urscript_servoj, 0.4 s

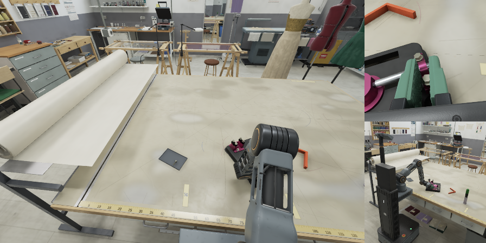R joints 12 53 114 -110 71 -15, 472 -258 822, 20 -95 -25, -98 -22 5, 13. Torso joints 465. Base. Camera 25 174 1502, 76 7 -64, 9 -100 0
servoj([0.2089, 0.9236, 1.9871, -1.9228, 1.2329, -0.2698])
rq_move(219)
set_torso([0.465])
set_base([0.000, 0.000, 0.0000])

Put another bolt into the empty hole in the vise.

servoj([0.2121, 0.9296, 1.9882, -1.9284, 1.2341, -0.2627])
rq_move(235)
set_base([0.000, 0.000, 0.0005])
